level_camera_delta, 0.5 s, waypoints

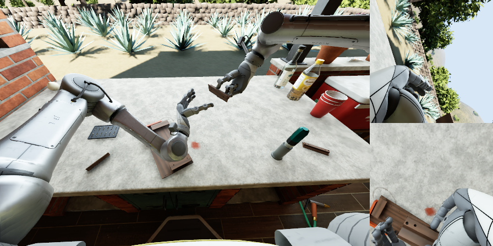R 131 271 435, -86 34 -38, 30 94 15, 17, tips 16 28 123, 18 74 124, 7 49 67, -11 46 60. L 62 289 421, 78 -36 51, 51 -11 -85, 104, tips 9 10 133, 25 -113 135, 6 -113 135, -11 -113 132. Base. Camera 545, 0 72 69, 100 0 0

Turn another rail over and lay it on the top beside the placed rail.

R500500500500500500485t502515496i502485494m500500500r500500500 L542494494509505508500t500500500i500500500m500500500 B500500500
